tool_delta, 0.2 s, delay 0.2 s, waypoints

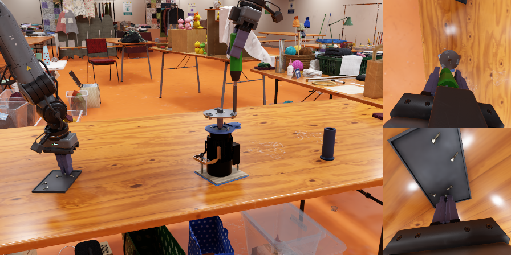R -396 458 1080, 4 98 21, -98 0 19, 5. L 117 98 1056, -34 94 -3, -9 0 100, 37. Base. Camera 1236, 0 29 96, 100 1 0

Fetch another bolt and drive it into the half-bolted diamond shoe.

R502500502500519500510 L500500501500500500463 B500500499
